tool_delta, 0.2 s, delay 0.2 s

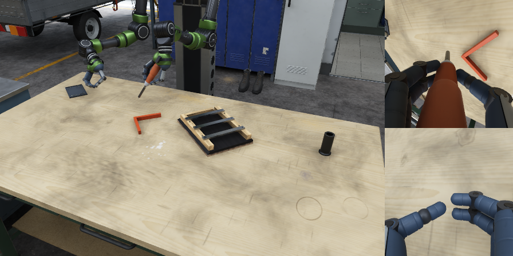R -512 682 1494, -1 75 -67, -95 20 24, 6, tips 0 -12 130, 12 11 131, -12 11 131. L -197 578 1345, -55 83 0, 69 45 -57, 19, tips 0 16 144, 12 -21 146, -12 -19 146. Base. Camera 764, 0 53 85, 100 0 0

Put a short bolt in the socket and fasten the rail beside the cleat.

R484541482480482529501t500500500i500499500m500500500 L485586442474521511485t500480490i500517494m500516494 B500500500
